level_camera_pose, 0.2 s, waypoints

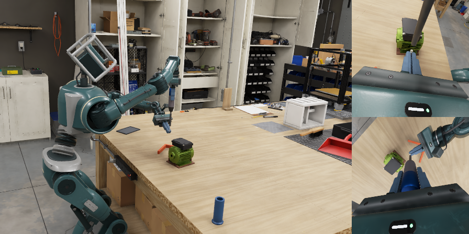R 2 445 1934, 0 100 0, -16 0 99, 35. L -7 652 1943, 43 47 -78, -88 0 -48, 2. Base. Camera 795, 2 28 96, 100 -6 0
R501611733500600500484500599035 L498663736543547422412500452002 B500500500

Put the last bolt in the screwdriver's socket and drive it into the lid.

R500611733500600500484500599000 L498663736543547422412500452000
